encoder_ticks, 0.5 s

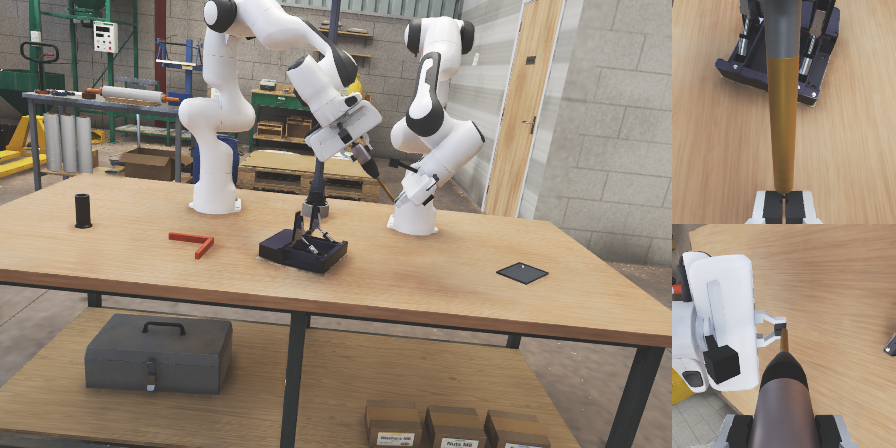R joints 27 3 22 126 57 30 4, 449 115 320, 2 66 -75, -1 -75 -66, 37. L joints -13 -8 19 152 60 51 48, 451 240 193, -1 -64 -77, -100 2 0, 2. Camera 1781 46 527, -95 2 -30, -1 99 10
2355,2080,2295,3482,2691,2385,2097,37,1895,1959,2261,3782,2730,2627,2595,2

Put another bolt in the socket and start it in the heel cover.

2360,2094,2299,3476,2696,2372,2093,27,1896,1958,2261,3782,2731,2629,2595,0
